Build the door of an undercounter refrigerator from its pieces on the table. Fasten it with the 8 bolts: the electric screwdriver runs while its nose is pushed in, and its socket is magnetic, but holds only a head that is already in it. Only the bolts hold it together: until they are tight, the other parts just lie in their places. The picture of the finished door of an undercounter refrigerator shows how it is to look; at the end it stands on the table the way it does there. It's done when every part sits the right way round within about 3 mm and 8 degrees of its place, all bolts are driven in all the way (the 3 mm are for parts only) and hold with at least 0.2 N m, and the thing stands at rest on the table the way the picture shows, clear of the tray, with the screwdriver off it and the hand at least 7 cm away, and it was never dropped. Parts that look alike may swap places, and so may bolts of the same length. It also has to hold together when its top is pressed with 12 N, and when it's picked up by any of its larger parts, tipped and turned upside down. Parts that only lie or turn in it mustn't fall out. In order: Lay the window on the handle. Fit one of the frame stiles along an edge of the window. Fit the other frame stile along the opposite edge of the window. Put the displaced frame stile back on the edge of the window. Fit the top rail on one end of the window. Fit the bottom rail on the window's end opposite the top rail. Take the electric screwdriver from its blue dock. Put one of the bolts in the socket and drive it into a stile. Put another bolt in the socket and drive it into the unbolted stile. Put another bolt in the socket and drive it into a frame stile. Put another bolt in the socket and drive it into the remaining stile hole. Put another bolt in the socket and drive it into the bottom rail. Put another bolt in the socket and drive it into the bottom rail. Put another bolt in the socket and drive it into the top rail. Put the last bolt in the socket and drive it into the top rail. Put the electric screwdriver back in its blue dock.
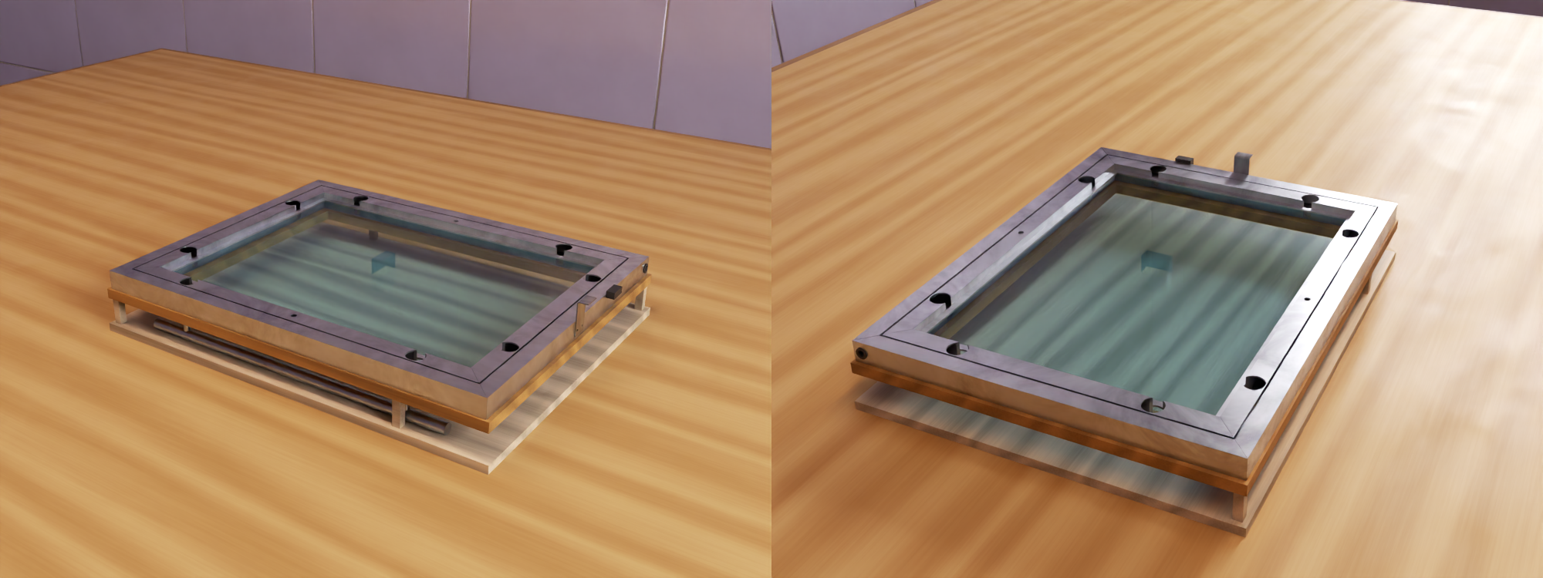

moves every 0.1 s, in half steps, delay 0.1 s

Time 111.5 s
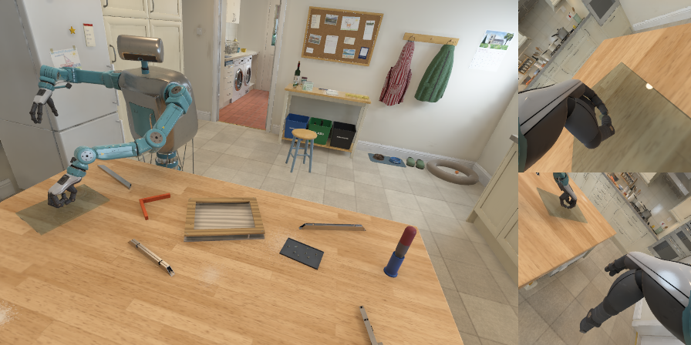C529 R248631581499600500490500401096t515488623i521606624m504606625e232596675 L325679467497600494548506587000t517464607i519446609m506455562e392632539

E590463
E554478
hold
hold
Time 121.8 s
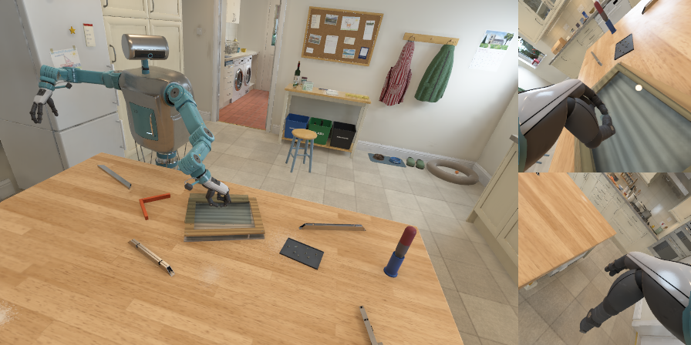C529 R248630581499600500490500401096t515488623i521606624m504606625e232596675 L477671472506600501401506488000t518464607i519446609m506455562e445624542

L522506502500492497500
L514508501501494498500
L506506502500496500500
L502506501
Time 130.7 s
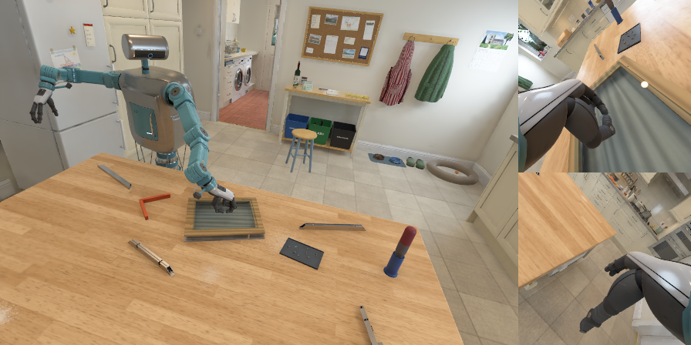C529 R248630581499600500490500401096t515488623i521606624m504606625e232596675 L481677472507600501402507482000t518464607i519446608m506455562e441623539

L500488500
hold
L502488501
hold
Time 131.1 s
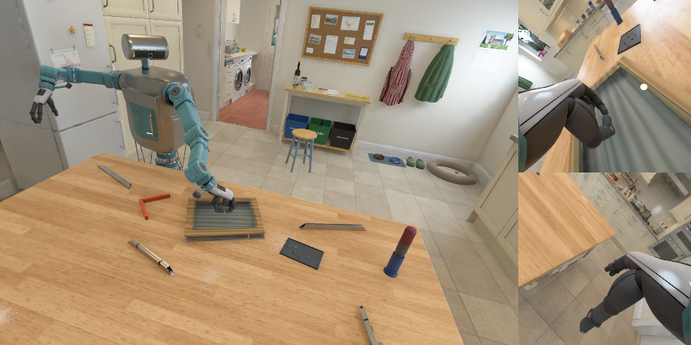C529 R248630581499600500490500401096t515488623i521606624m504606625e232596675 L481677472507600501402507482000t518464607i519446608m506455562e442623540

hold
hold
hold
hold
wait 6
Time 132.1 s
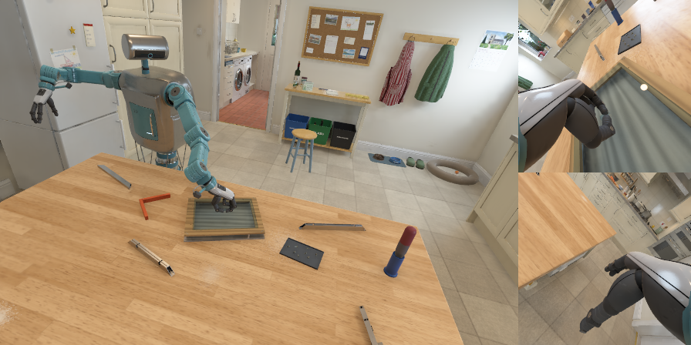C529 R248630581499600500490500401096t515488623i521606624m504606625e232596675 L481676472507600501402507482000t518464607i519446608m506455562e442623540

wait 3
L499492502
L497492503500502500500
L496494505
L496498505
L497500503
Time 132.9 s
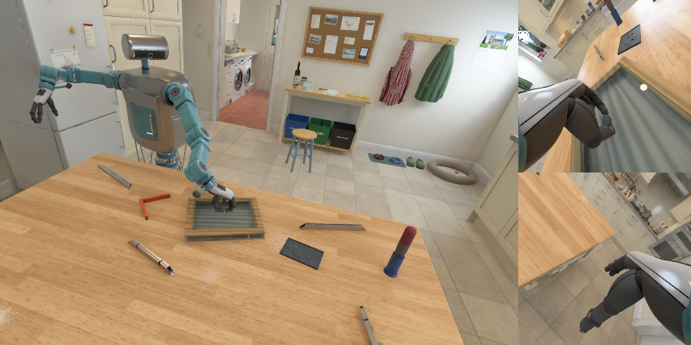C529 R248630581499600500490500401096t515488623i521606624m504606625e232596675 L481677473507600501402507483000t518464607i519446608m506455562e443624541

L499502502
L500500500
L500500500i503513490
hold
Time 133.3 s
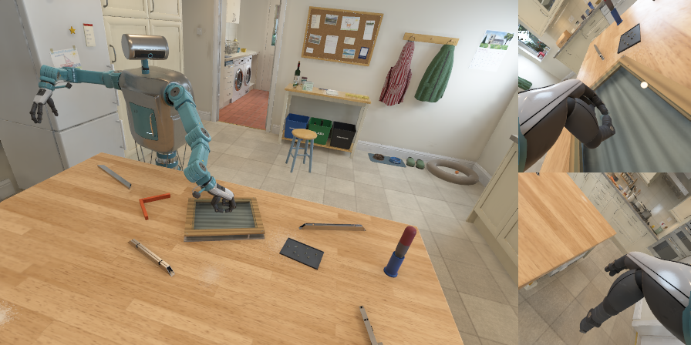C529 R248631582499600500490500401096t515488623i521606624m504606625e232596675 L481677473507600501402507483000t518464607i519446608m506455562e443624541

hold
hold
hold
hold
hold
hold
hold
hold
hold
R500500500
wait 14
Lt501486491
hold
hold
hold
hold
hold
hold
hold
hold
hold
hold
hold
hold
L500498500
L500496500
L500494500
L500492500
L500490500
L500488500
hold
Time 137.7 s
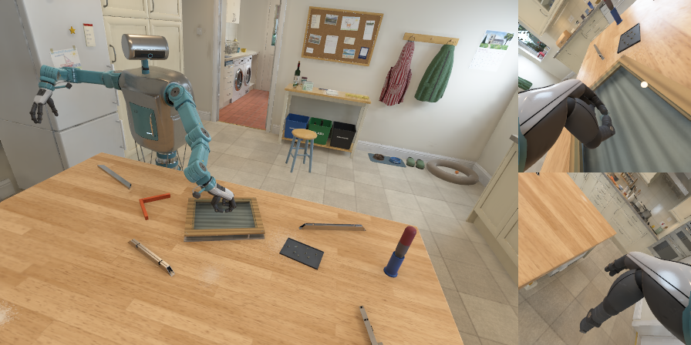C529 R248631581499600500490500401096t515488623i521606624m504606625e232596675 L481677473507600501402507483000t517465607i519446608m506455562e443624541

L500488500
hold
L500488500
hold
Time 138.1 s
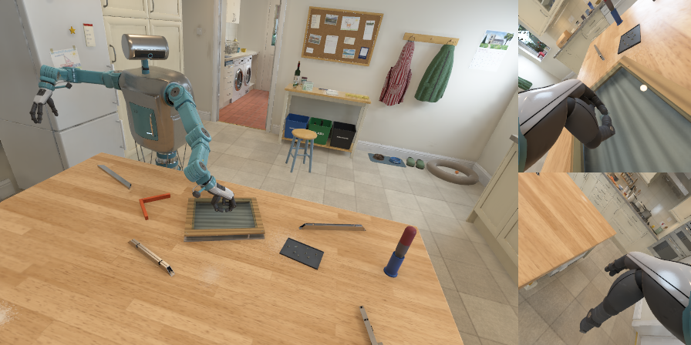C529 R248630581499600500490500401096t515488623i521606624m504606625e232596675 L481676473507600501402507483000t517465607i519446608m506455562e443624541

hold
hold
hold
hold
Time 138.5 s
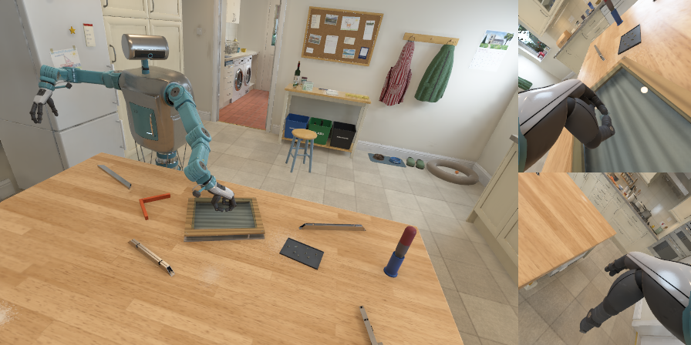C529 R248631581499600500490500401096t515488623i521606624m504606625e232596675 L481676473507600501402507483000t517464607i519446609m506455562e443624541

hold
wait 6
L498494499500498500500
L500494497
L500494497500496500500
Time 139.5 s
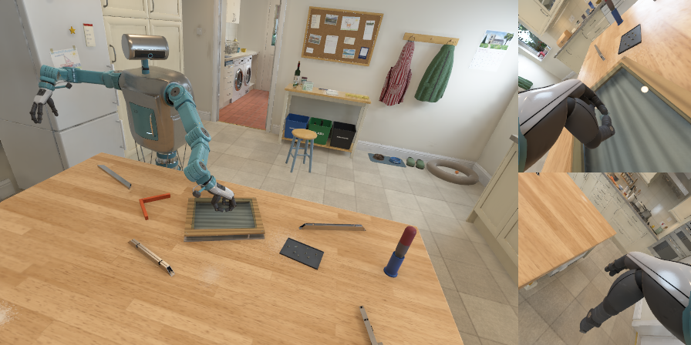C529 R248631581499600500490500401096t515488623i521606624m504606625e232596675 L481676472507600502402507482000t517464607i519446609m506455562e442623540

hold
hold
hold
hold
hold
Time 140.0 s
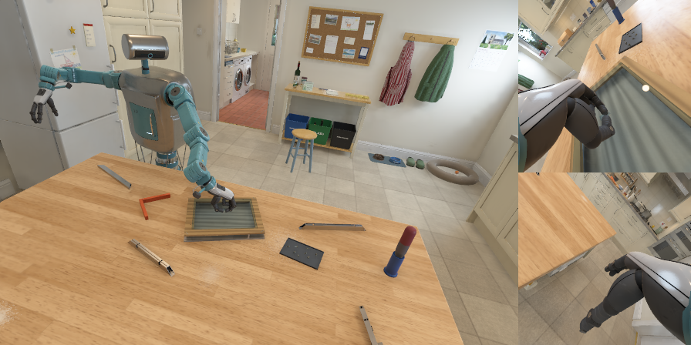C529 R248631581499600500490500401096t515488623i521606624m504606625e232596675 L481676472507600502402507481000t517464607i519446609m506455562e441623539

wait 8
L498494499
L498496499500502500500
L498498499
L498500499
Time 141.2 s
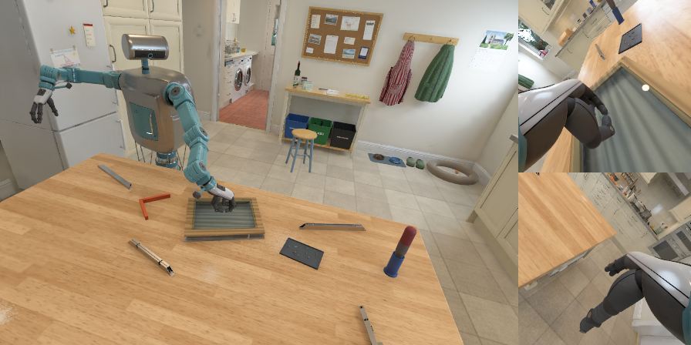C529 R248631581499600500490500401096t515488623i521606624m504606625e232596675 L481677472507600502402507481000t517464607i519446609m506455562e441623539

L497500500
L497500500
hold
hold
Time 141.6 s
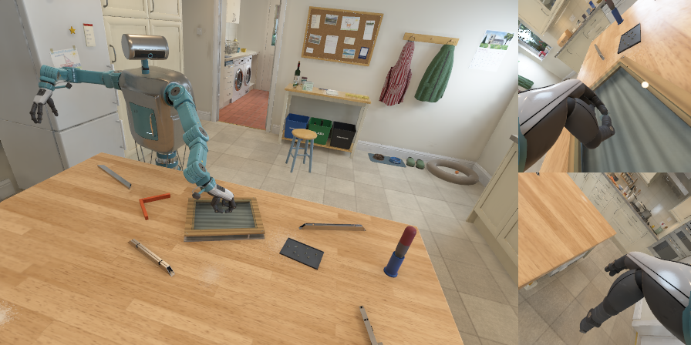C529 R248631582499600500490500401096t515488623i521606624m504606625e232596675 L481677472507600501402507481000t517464606i519446608m506455562e440622539

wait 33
L499498502
L499496502
hold
L500494500
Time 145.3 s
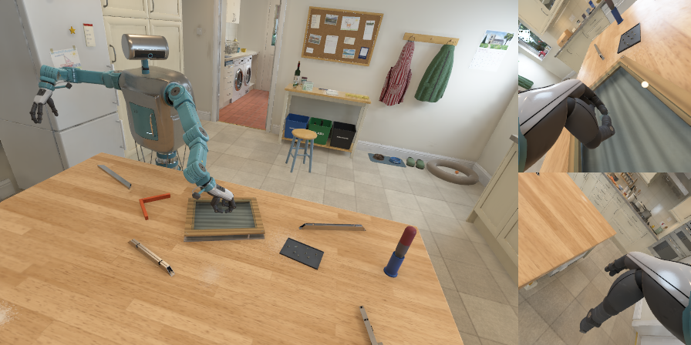C529 R248631581499600500490500401096t515488623i521606624m504606625e232596675 L481677472507600502402507482000t517464606i519446608m506455562e441623539

L501492498
L501490498
L500488500
hold
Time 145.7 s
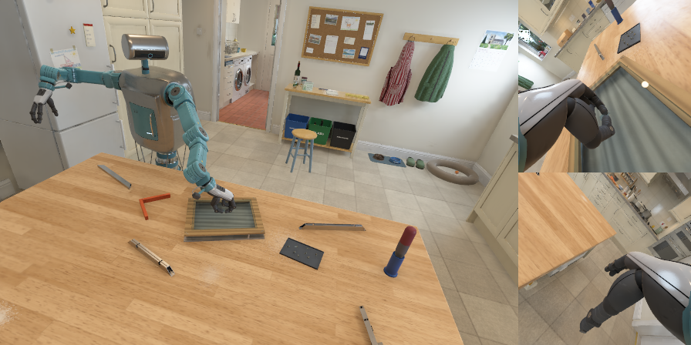C529 R248631581499600500490500401096t515488623i521606624m504606625e232596675 L481677472507600502402507482000t517464606i519446608m506455562e440623539

L500488500
hold
hold
hold
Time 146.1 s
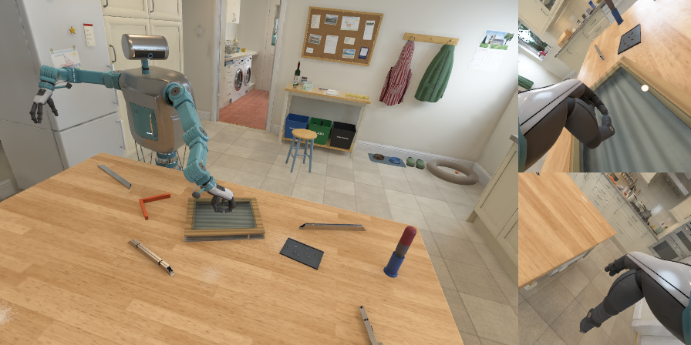C529 R248630581499600500490500401096t515488623i521606624m504606625e232596675 L481676472507600502402507482000t517464606i519446609m506455562e441622539

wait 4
Li503514490
hold
hold
hold
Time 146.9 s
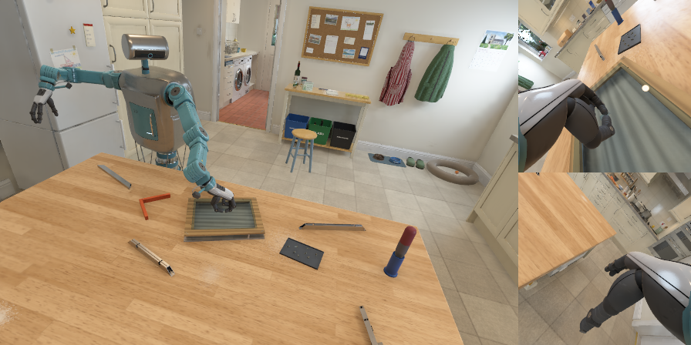C529 R248631581499600500490500401096t515488623i521606624m504606625e232596675 L481676472507600502402507482000t517464606i519446609m506455562e441622539

hold
hold
L500492500
L501494498500502500500
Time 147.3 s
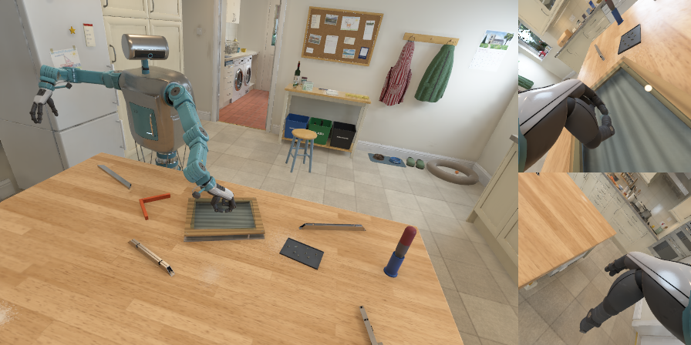C529 R248631581499600500490500401096t515488623i521606624m504606625e232596675 L481676472507600502402507482000t517464606i519446609m506455562e440622539

L501494496
L501498496500502500500
L500500497
L500502500
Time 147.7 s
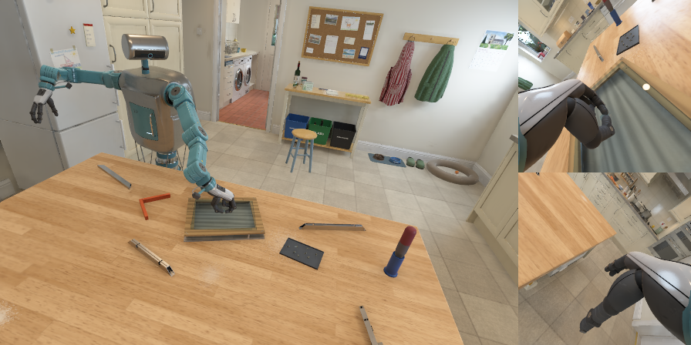C529 R248631581499600500490500401096t515488623i521606624m504606625e232596675 L481677471507600502402507483000t517464606i519446609m506455562e439621538

L499500502
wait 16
Lt502486492
hold
hold
hold
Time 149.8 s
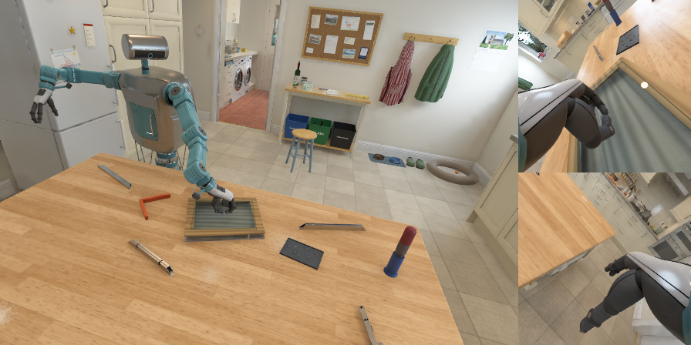C529 R248631582499600500490500401096t515488623i521606624m504606625e232596675 L481677471507600502402507483000t517464606i519446609m506455562e439622538

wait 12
L500506500t502490495i502510493
Lt500497498i500503498
L499504502t500501500i500499500
Lt500501500
Lt500502500i500498500
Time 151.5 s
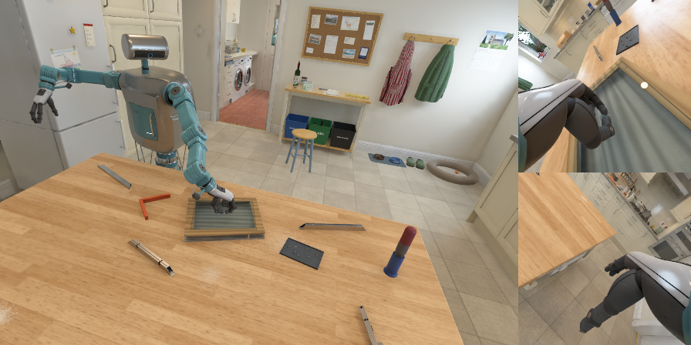C529 R248631582499600500490500401096t515488623i521606624m504606625e232596675 L481678471507600502402507483000t517465606i519446608m506455562e439622538

Lt500503501i500497500
L500500500t500506500i499491500m500501502
L500496500t500508500i499488500m500502507
L500490500t500505500i499491500m500502507
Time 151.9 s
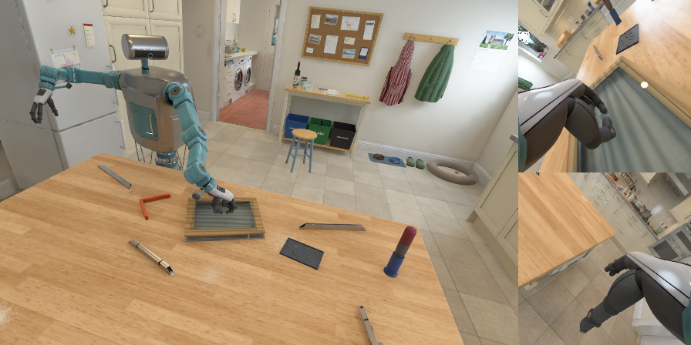C529 R248631582499600500490500401096t515488623i521606624m504606625e232596675 L481678471507600502402507483007t517470607i518440608m506455563e439622538

L501480498t500502500i499496499m500501507
L501470498m500500505
L500462500m500500504
L502462501
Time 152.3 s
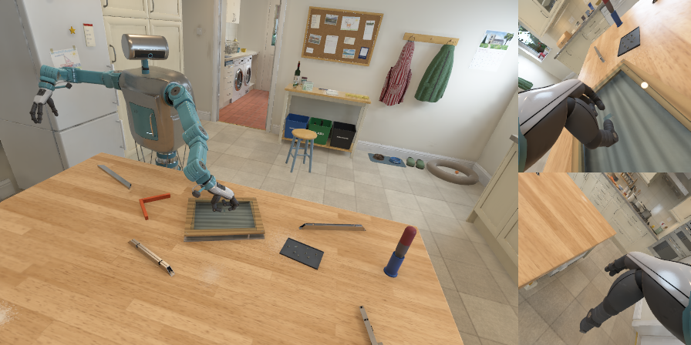C529 R248631582499600500490500401096t515488623i521606624m504606625e232596675 L481673471507600502402507483013t517473606i517433608m506457572e441621539

L502470501
L500478500
Lm500499501
L500496500
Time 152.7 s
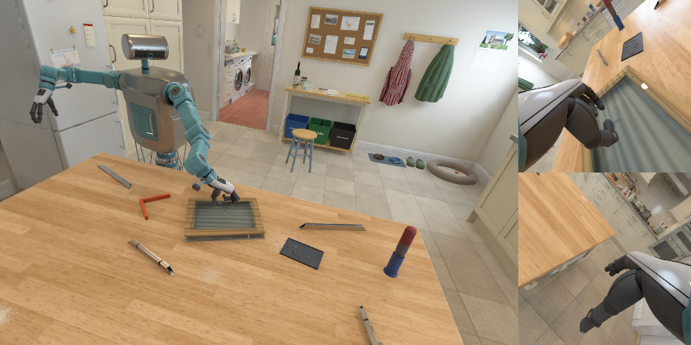C529 R248631582499600500490500401096t515488623i521606624m504606625e232596675 L481667471507600502402507483013t517473606i517433608m506457574e443620539

hold
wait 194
L500506500500502500500
L501512498500504500500
L500522500499506502500
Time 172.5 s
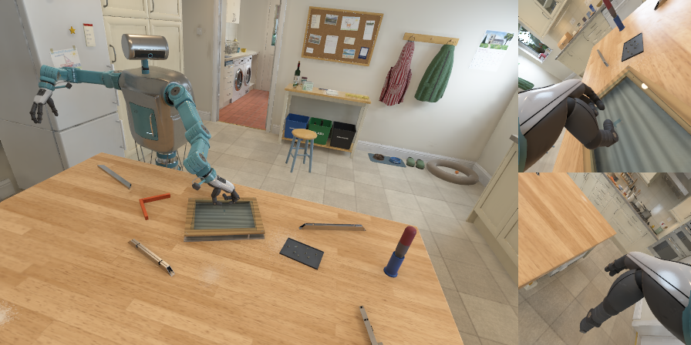C529 R248631582499600500490500401096t515488623i521606624m504606625e232596675 L481668471507600502402507484014t517473606i517433608m506456574e443620539

L500532500499508502500
L502536501500508500500
L500536500502508501500e505508507
L500528500500506500500
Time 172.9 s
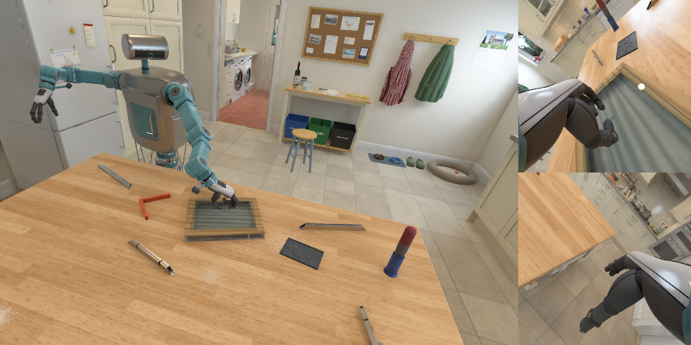C529 R248631582499600500490500401096t515488623i521606624m504606625e232596675 L481674471506600501401506489014t517473606i517433608m506456574e444623541

L499520502
L497512500
L498506499
hold
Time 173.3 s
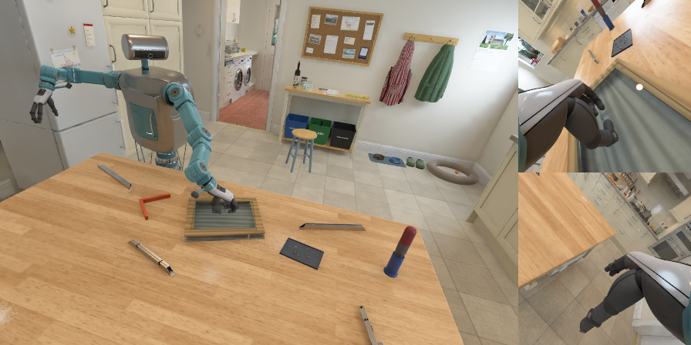C529 R248630582499600500490500401096t515488623i521606624m504606625e232596675 L481678471507600501401507491014t517473606i517433608m506456574e444624541

L500502500
hold
Lt501495500i501505500
hold
hold
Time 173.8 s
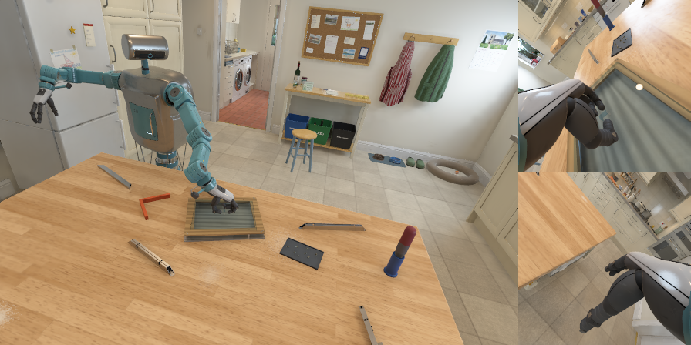C529 R248631582499600500490500401096t515488623i521606624m504606625e232596675 L481678471506600501401507491009t517470606i518436608m506456574e444624541

Li500505500
Li500505500
Lt500499500i500505500
Lt500497500i501505500
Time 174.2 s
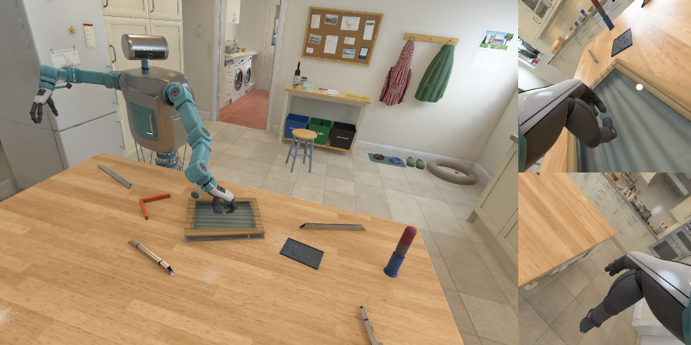C529 R248631582499600500490500401096t515488623i521606624m504606625e232596675 L481678471507600501401507491004t518468606i518442608m506456574e444624541

Lt500496500i501505500
Li501505500
Lt500500501i500501500
Lt501496498i501505497m500500499
Lt501491494i502509493m500500497
